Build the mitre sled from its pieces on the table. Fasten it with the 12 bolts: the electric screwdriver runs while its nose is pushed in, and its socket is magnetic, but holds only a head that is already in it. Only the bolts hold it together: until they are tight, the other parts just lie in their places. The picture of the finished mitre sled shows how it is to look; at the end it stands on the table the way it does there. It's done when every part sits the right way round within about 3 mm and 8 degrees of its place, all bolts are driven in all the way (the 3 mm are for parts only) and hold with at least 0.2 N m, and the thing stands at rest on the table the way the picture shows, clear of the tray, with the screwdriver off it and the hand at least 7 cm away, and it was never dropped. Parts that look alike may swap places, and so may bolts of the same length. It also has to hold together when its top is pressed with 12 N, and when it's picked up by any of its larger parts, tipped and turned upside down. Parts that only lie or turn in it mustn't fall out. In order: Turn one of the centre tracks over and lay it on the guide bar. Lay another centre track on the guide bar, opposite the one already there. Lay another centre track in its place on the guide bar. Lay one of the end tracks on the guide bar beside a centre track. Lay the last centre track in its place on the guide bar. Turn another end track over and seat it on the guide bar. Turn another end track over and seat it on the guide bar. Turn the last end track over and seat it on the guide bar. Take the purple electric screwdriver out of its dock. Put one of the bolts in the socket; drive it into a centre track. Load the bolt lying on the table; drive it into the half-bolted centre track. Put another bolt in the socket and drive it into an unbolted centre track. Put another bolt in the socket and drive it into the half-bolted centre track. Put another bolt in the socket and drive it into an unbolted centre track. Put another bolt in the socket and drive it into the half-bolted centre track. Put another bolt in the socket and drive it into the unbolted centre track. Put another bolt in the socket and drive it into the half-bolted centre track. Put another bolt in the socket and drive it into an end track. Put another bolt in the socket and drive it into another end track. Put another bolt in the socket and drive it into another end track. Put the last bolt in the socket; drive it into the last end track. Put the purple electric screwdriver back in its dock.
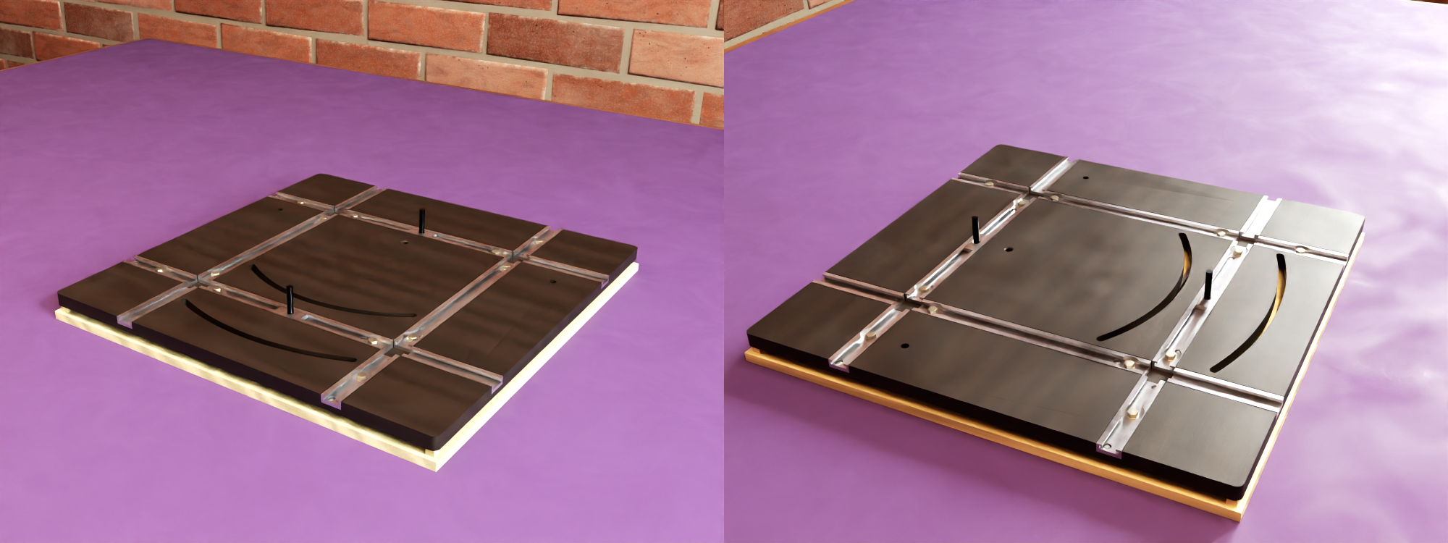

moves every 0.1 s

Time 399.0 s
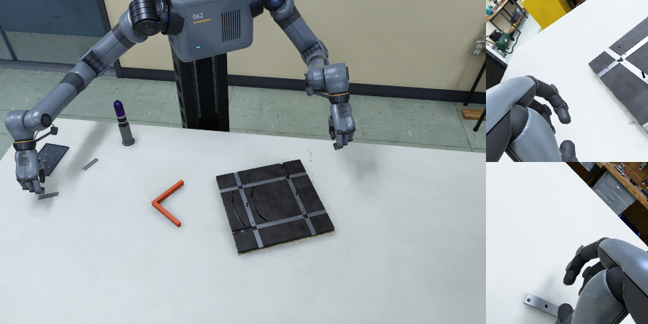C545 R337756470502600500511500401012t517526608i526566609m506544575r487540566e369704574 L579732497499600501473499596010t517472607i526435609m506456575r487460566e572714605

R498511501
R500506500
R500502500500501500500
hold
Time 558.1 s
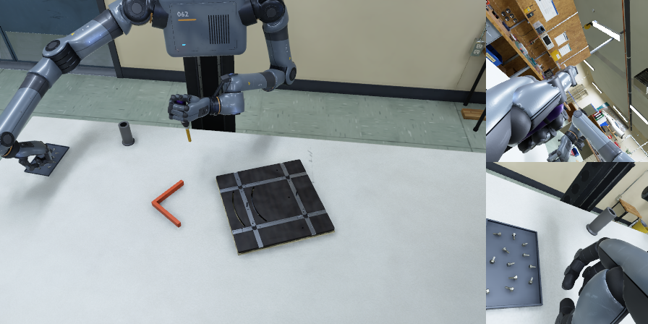C545 R331751491500600501572500569002t518533608i525560609m506544575r487540567e355679545 L442695510405483527526507596000t568405579i525452585m506459577r487458576e542728594

R499494501
R498493505501500501500
R495494510502501502500
R492498518503503504500
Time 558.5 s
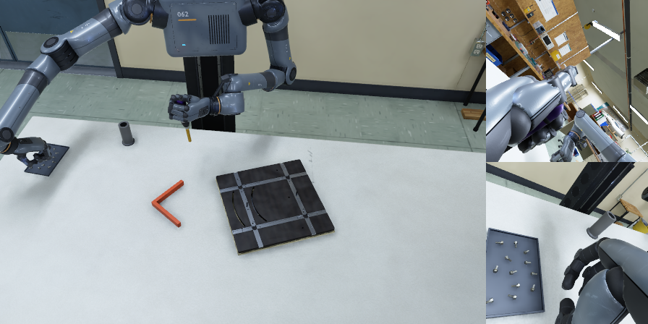C545 R330748494497600503573500568002t518533608i525560609m506544575r487540567e353677547 L442695510405483527526507596000t568405579i525452585m506459577r487458576e542728594

R489504524504504505500
R485510530505504507500e489494519
R484516533506505507500
R485519531506505506500
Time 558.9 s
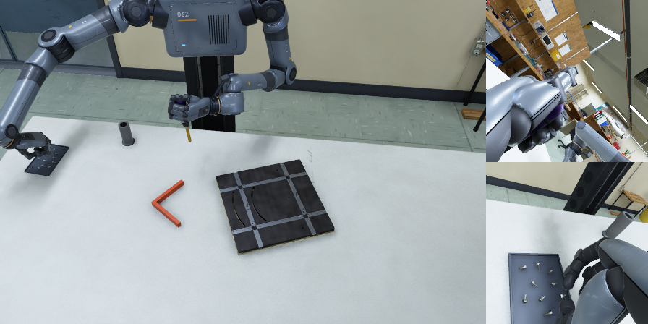C545 R323754508488599511578503563002t518533608i525560609m506544575r487540567e349675556 L442695510405483527526507596000t568405579i525452585m506459577r487458576e542728594

R488520525505503505500
R491518518503502504500
R495515511502502503500
R498511506
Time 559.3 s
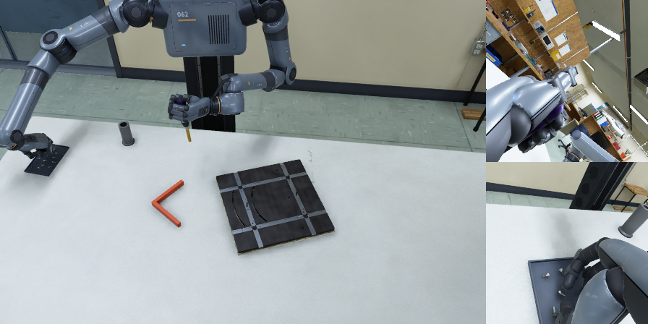C545 R319761515483597516580504560002t518533608i525560609m506544575r487540567e349678559 L442695510405483527526507596000t568405579i525452585m506459577r487458576e542728594

R500507502
R500503500
hold
hold
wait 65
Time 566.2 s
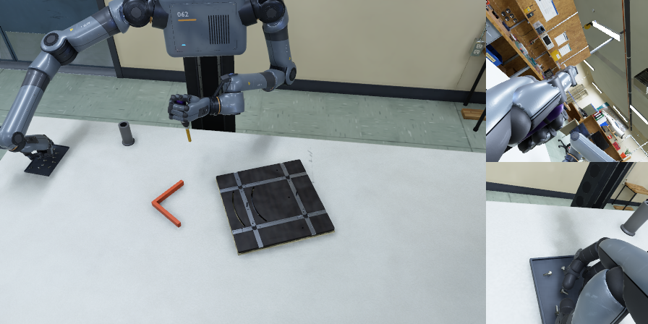C545 R319762515483597516580504560002t518533608i525560609m506544575r487540567e349679558 L442695510405483527526507596000t568405579i525452585m506459577r487458576e542728594

R502500501
R503501501500501500500
R503502502
R504502503500502500500
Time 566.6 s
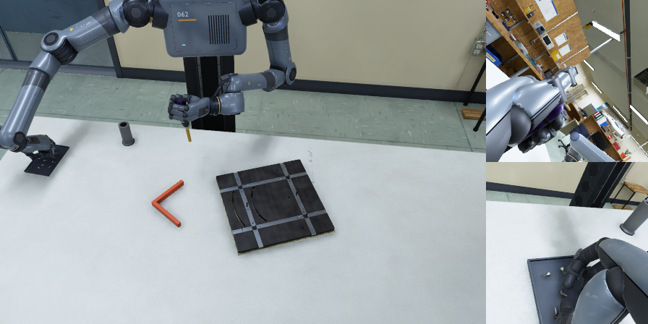C545 R321763515483597517580504559002t518533608i525560609m506544575r487540567e349679559 L442695510405483527526507596000t568405579i525452585m506459577r487458576e542728594

R504502503500502500500
R504502503500502500500
R503503502
R501504501500501500500
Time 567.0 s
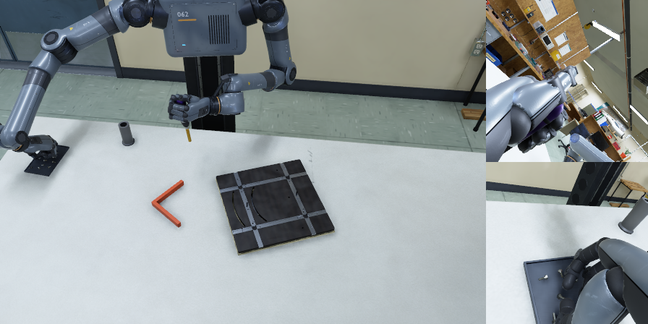C545 R322764516483597517582504557002t518533608i525560609m506544575r487540567e348679560 L442695510405483527526507596000t568405579i525452585m506459577r487458576e542728594

R500505501
R500505500
R500505500
R501505501
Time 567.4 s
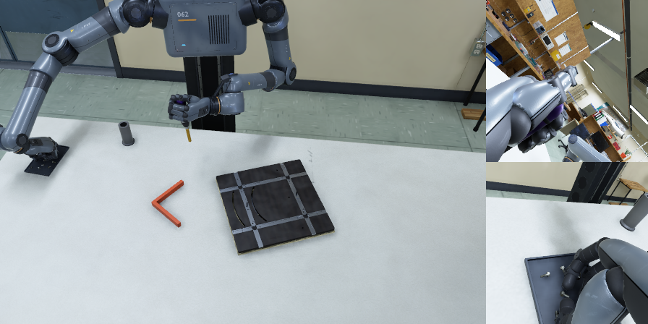C545 R322767517483597517582504557002t518533608i525560609m506544575r487540567e349681559 L442695510405483527526507596000t568405579i525452585m506459577r487458576e542728594

R501504500
R500500500
hold
hold
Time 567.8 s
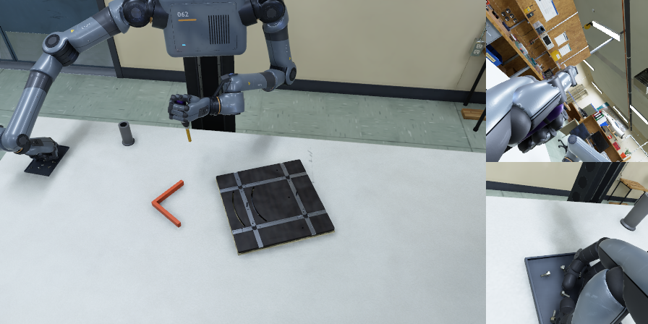C545 R322767517483597517582504557002t518533607i525560609m506544575r487540567e349681559 L442695510405483527526507596000t568405579i525452585m506459577r487458576e542728594

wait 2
Rt499499501
Rt499501501i500498500
Rt500505500i500495500
hold
Rt500504500i500495500
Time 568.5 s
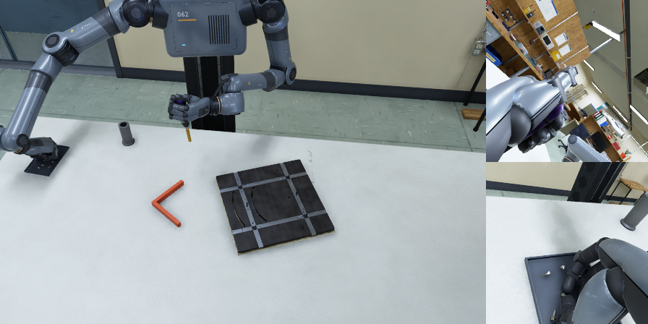C545 R322767516483597517582504557000t518537607i525555609m506544575r487540567e349681559 L442695510405483527526507596000t568405579i525452585m506459577r487458576e542728594

Rt500503500i500495500
R501497501i500495500
Rt500503500
R499501500t500499500i500499499
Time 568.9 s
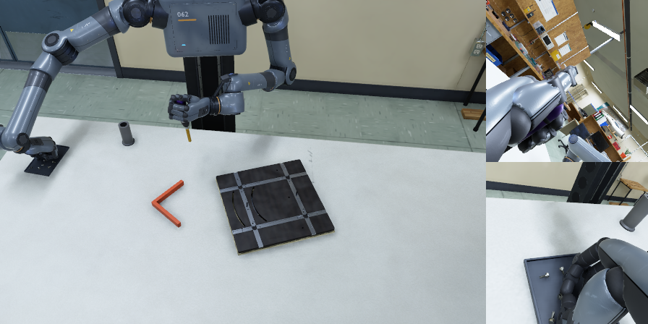C545 R322766517483597517582504557000t517539608i524551610m506544575r487540567e349680560 L442695510405483527526507596000t568405579i525452585m506459577r487458576e542728594

Rt500502499i500498498m500500499r500500499
R500501500t501503498i500496497m500500497r500500497
hold
Rm500500497r500500497
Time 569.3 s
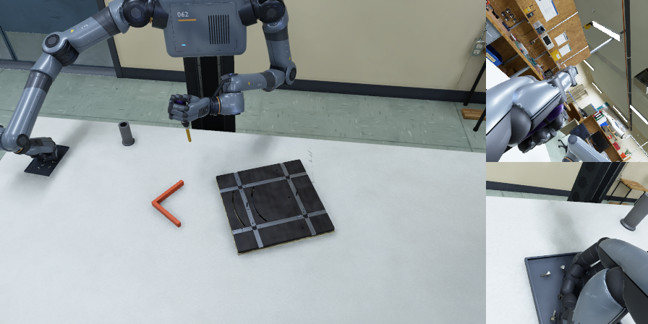C545 R322767517483597517582504557000t517540607i524551609m506544572r487540564e349681559 L442695510405483527526507596000t568405579i525452585m506459577r487458576e542728594

Rm500500497r500500497
Rm500500497
Rm500500497r500501498
hold
Rr500501499
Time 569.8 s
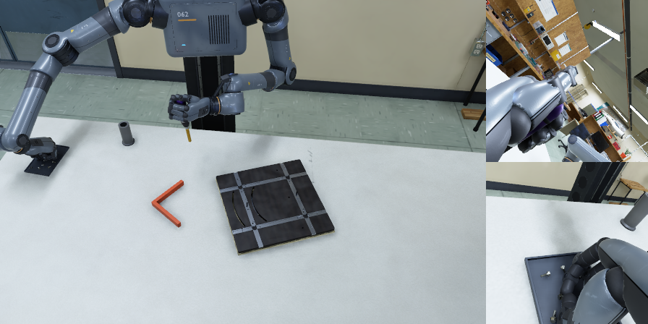C545 R322767517483597517582504557000t517540607i524551609m506544568r487541561e349681559 L442695510405483527526507596000t568405579i525452585m506459577r487458576e542728594

hold
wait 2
R501498501
R501495501 L500499500
R502492500500501500500
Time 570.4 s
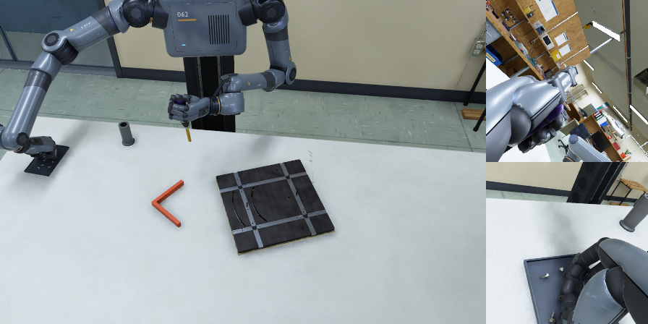C545 R322765517483597517582504557000t517540607i524551609m506544568r487541561e349680560 L442695510405483527526507596000t568405579i525452585m506459577r487458576e542728594

R505490499500503500500 L500498501
R511488496500506501500
R518488494501510502500 L500498500
R528489492502516503500 L500497500
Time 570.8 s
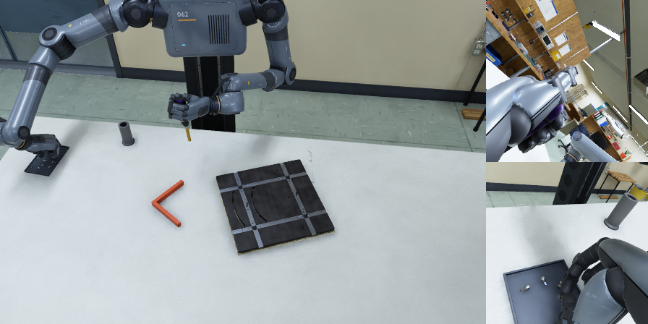C545 R331760514483596521590506543000t517540607i524551609m506544568r487541561e346676564 L442694510405483527526507596000t568405579i525452585m506459577r487458576e541728594

R536491489502521504500 L500497500r500500497
R542493488503524504500 L500497500
R546494486503526504500 L501497500
R547495486503527503500 L501496500
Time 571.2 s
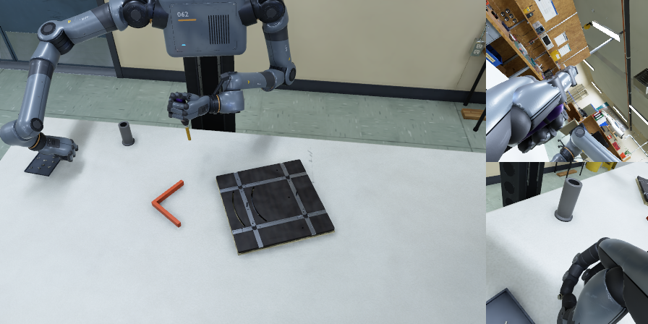C545 R348757509486594530599511512000t517540607i524551609m506544568r487541561e345674566 L442693510405483527526507596000t568405579i525452585m506459577r487458576e541728594

R547496485504528503500e498494504 L501497499
R547495486505528503500 L500497499500499500500
R547494486505527502500 L500498498
R547495486504528501500 L501497497499498499500
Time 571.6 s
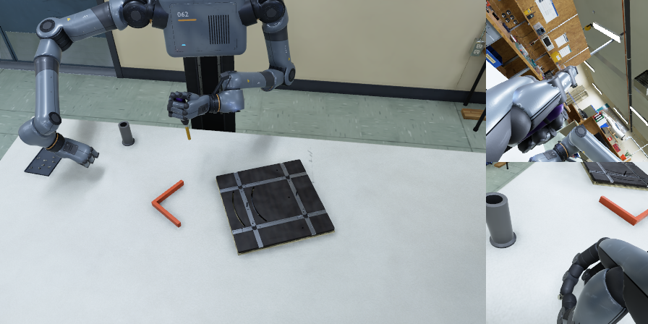C545 R369755503497591541595516472000t517540607i524551609m506544568r487541561e345672567 L442692509405483526525507596000t568405579i525452585m506459577r487458576e541728594

R546496486505528501500 L502497495499497499500
R545496486506526501500 L502497494500496500500
R543495486508523500500 L501497494500496500500
R540495487510520499500 L501497492500496500500
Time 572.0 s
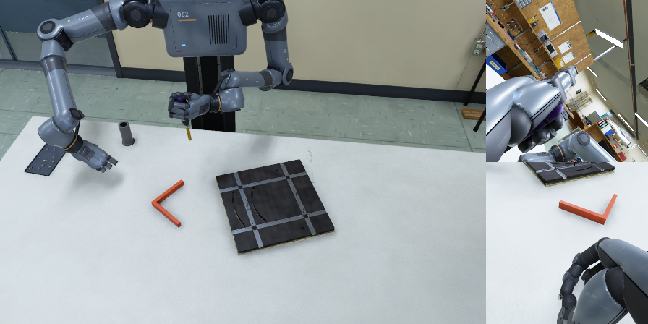C545 R391753497515584551576524440000t517540607i524551609m506544568r487541561e345674566 L443691505404482520519508598000t568405579i525452585m506459577r487458576e538729594

R538496488511517499500 L502497490499495500500
R536497490513514498500e508510483 L503497488499494500500e494501499
R534497491515511497500 L502497487500494500500e496501496
R533497490515510496500 L502497487500494500500e499500494
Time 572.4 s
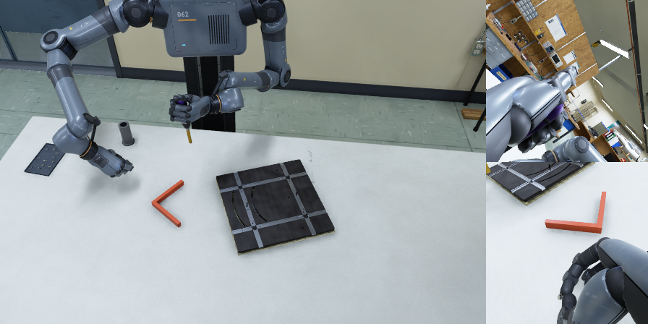C545 R406751492529570565565535433000t517540607i524551609m506544568r487541561e350680557 L444690499402482512510508599000t568405579i525452585m506459577r487458576e537729592

R532498489515510496500 L502497487499494499500e501500493
R532498489515510495500 L502498486499495499500e501500491
R532498489515510494500 L502499485500495500500e500500491
R532498490515509494500 L503499485500495500500
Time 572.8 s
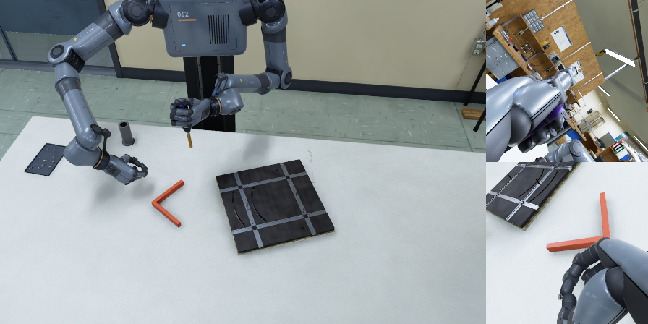C545 R419750488542553573559544433000t517540607i524551609m506544568r487541561e355686551 L445689493402482505504509600000t568405579i525452585m506459577r487458576e537729589

R532498491514509493500 L503500486500495500500m500500496e499500492
R531498491514510492500 L503500488
R531499491514510492500 L502502490499498500500
R532499491513510491500 L502502490499498500500i500501497r500500497
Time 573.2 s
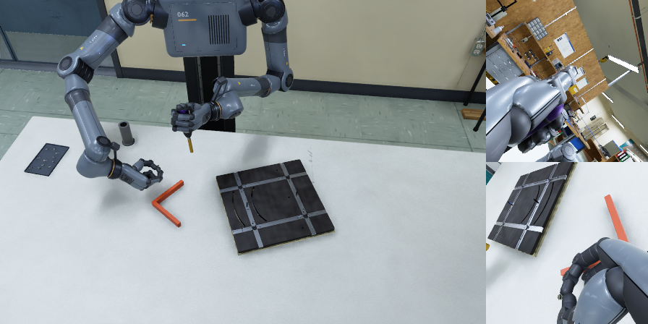C545 R434748484558531575556552435000t517540607i524551609m506544568r487541561e362692545 L446690488402482501499510600000t568405579i525452585m506460577r487458576e538729585

R531499491513510491500 L503502491500498499500
R532498490513510490500 L502502493
R532498491512510490500 L501502494500499500500
R530498494510509491500 L501503495r500500497
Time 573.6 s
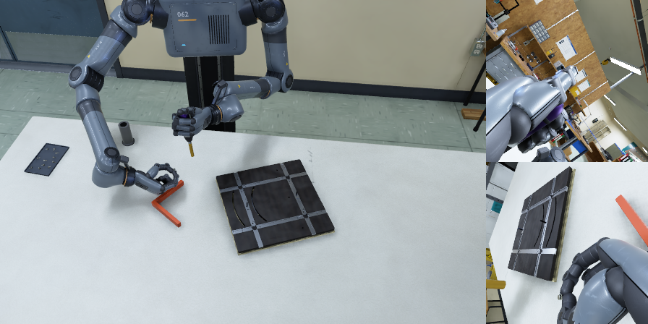C545 R448747480572507569555556438000t517540607i524551609m506544568r487541561e370699542 L446691484402481499497509600000t568405579i525452585m506460577r487458575e538729583

R527498497509508492500 L501504497
R523497500507506493500 L501503498500500499500
R519496504504504495500 L500502498
R515496506502503497500e499502503
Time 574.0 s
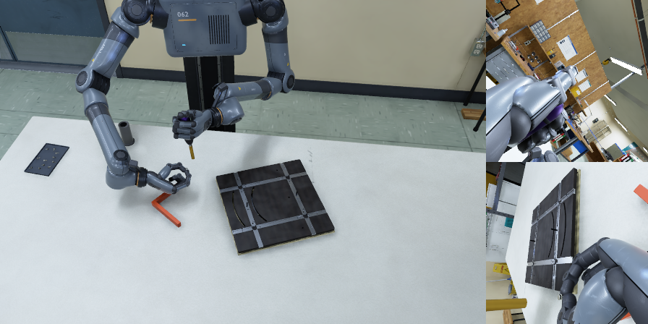C545 R458745480577494564555556439000t517540607i524551609m506544568r487541561e374704542 L447692483402482499497509600000t568405579i525452585m506460577r487458575e539728582

R510498506
R506498504 L500501501
R504499503
hold
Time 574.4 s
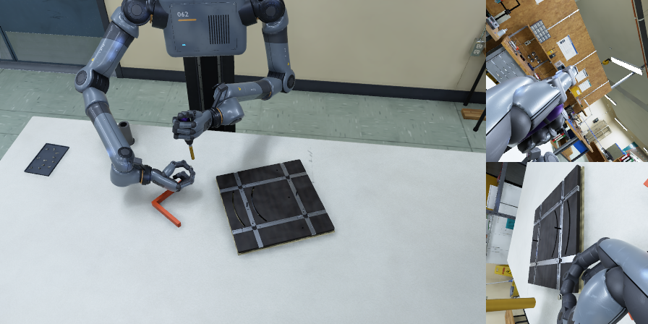C545 R461744481577493563555556438000t517540607i524551609m506544568r487541561e373704543 L447693483402482499497509600000t568405579i525452585m506460577r487458575e539728582

L500500500
hold
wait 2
R500499500501500500500
hold
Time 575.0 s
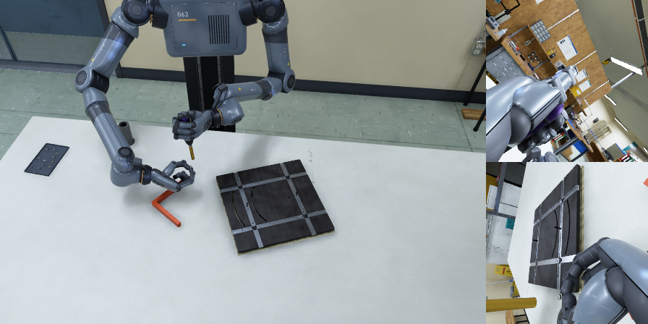C545 R461744481578493563555557439000t517540607i524551609m506544568r487541561e373704543 L447693483402482499497509600000t568405579i525452585m506460577r487458575e539728582

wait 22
L500500501
L500502501499500500500
L500504501498500501500
L500506500497500502500
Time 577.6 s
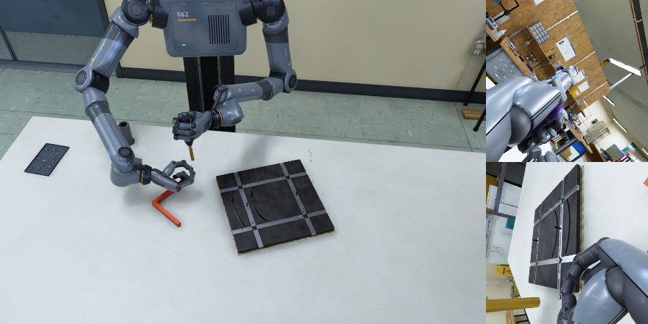C545 R461744481577493563555557439000t517540607i524551609m506544568r487541561e374704543 L446694483402481499497511599000t568405579i525452585m506460577r487458575e542727581

L500506500497499502500
L500505500498499502500
L499504501
hold
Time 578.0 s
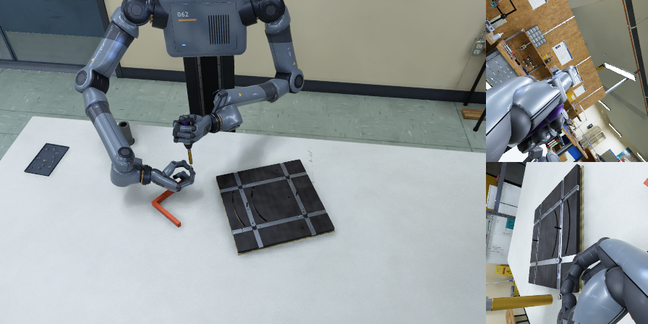C545 R461744481577493563555557439000t517540607i524551609m506544568r487541561e374704543 L446696483403478499496513599000t568405579i525452585m506460577r487458575e547726577

hold
hold
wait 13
L500499500499500500500
hold
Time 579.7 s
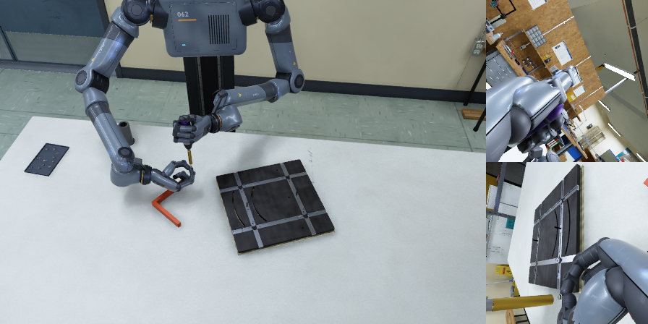C545 R461744481577493563555557439000t517540607i524551609m506544568r487541561e374704543 L446696483403477499496514599000t568405579i525452585m506460577r487458575e547725577

L500500500
hold
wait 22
L500500500
L500501500
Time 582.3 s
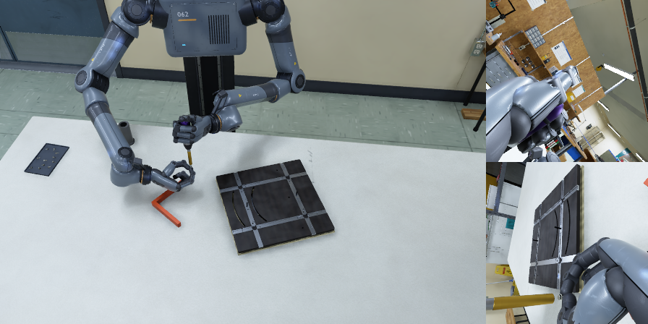C545 R461744481577493563555557439000t517540607i524551609m506544568r487541561e374704543 L446697483403477499496514599000t568405579i525452585m506460577r487458575e548725576

L500503500r500500497
L500503500
L500502500
L500501500501500499500
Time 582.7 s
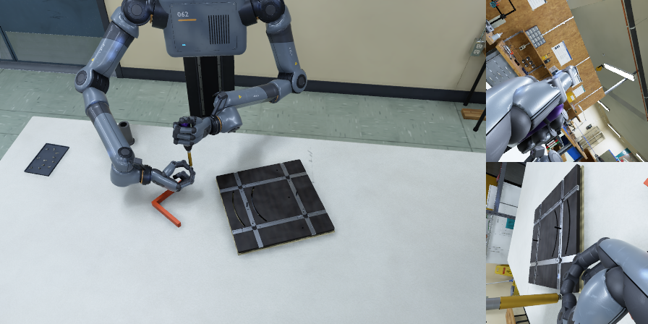C545 R461744481577493563555557439000t517540607i524551609m506544568r487541561e374704543 L446698483403477499496514599000t568405579i525452585m506460577r487458575e549724575

hold
L500500501
hold
L500500500
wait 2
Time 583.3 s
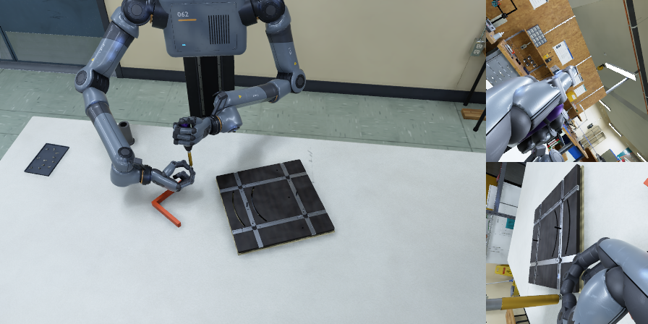C545 R461744481577493563555557439000t517540607i524551609m506544568r487541561e374704543 L446698483403478499496513599000t568405579i525452585m506460577r487458575e548725576

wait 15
L500500500
L500501499
hold
hold
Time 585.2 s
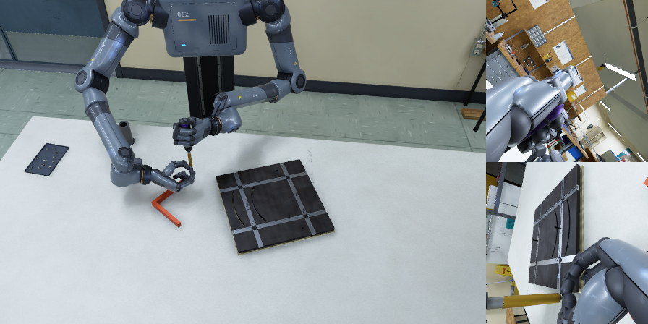C545 R461744481577493563555557439000t517540607i524551609m506544568r487541561e374704543 L446699483403478499496513599000t568405579i525452585m506460577r487458575e548725576

hold
L501500501
L500500501
L499500501
hold
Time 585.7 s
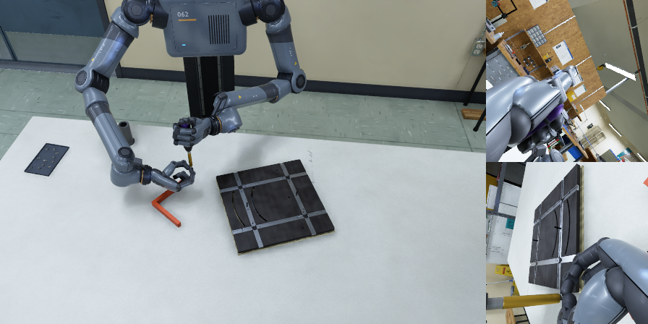C545 R461744481577493563555557439000t517540607i524551609m506544568r487541561e374704543 L446699483403478499496513599000t568405579i525452585m506460577r487458575e548725576

Rt502503499 L499500499
hold
L500500499
L502499499
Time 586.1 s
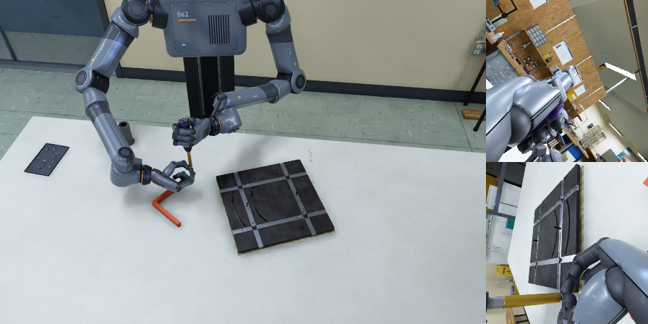C545 R461744481578493563555557439000t517540607i524551609m506544568r487541561e374704543 L446699482402478499496513599000t568405579i525452585m506460577r487458575e548725575

L502499500
L502499502
L501500503
L499500502
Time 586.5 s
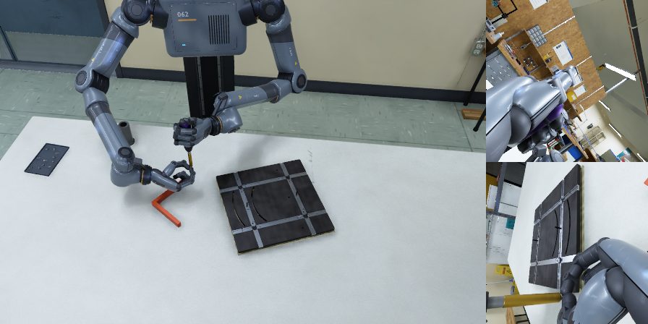C545 R461744481577493563555557439000t517540607i524551609m506544568r487541561e374704543 L446699483403477499496513599000t568405579i525452585m506460577r487458575e549725576

Li500501497
L499500500
L499500499
hold
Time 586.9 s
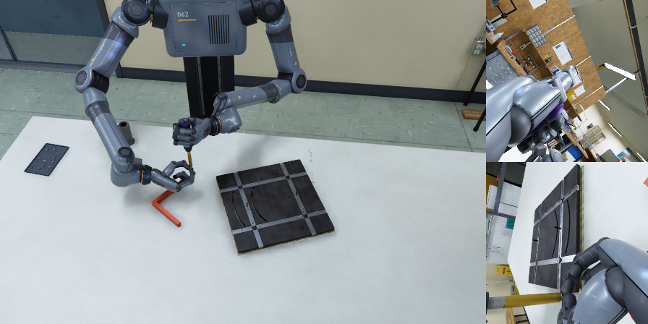C545 R461744481578493563555557439000t517540607i524551609m506544568r487541561e373704543 L446699483403478499496513599000t568405579i525452585m506460577r487458575e549725575

Lr500500497
hold
L501500501
hold
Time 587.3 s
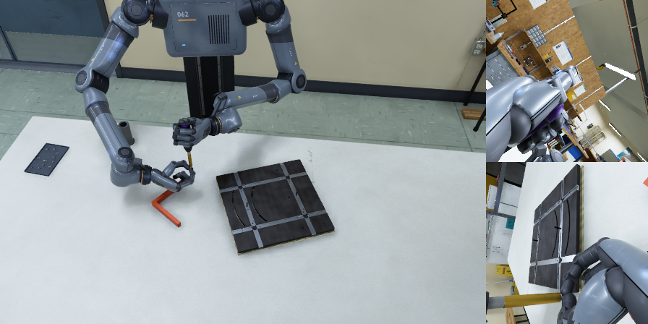C545 R461744481577493563555557439000t517540607i524551609m506544568r487541561e374704543 L446699483403478499496513599000t568405579i525452585m506460577r487459575e549725575

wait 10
L500499500
hold
L500500500
hold
hold
